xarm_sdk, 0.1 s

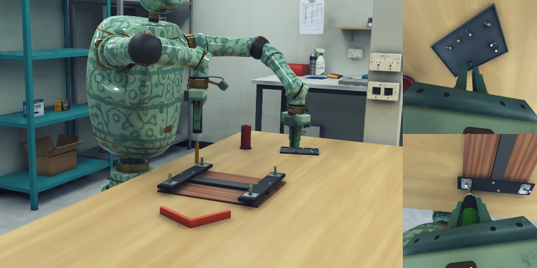R 352 -153 165, 0 0 -100, 35 -94 0, 30. L 545 295 36, 0 0 -100, 90 -44 0, 13. Base. Camera 1163 -1779 502, -43 88 -20, 90 44 2
right.set_servo_cartesian([351.5, -152.6, 165.4, 179.9, 0.2, 20.4])
right.set_gripper_position(228)
left.set_servo_cartesian([544.7, 295.2, 36.4, 179.9, 0.0, 63.7])
left.set_gripper_position(99)
base.move(0.0, 0.0, 0.0)

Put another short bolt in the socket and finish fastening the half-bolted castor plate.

right.set_servo_cartesian([351.5, -152.6, 166.3, 179.9, 0.2, 20.4])
right.set_gripper_position(4)
left.set_servo_cartesian([547.7, 299.9, 34.8, 179.9, 0.1, 64.7])
left.set_gripper_position(176)
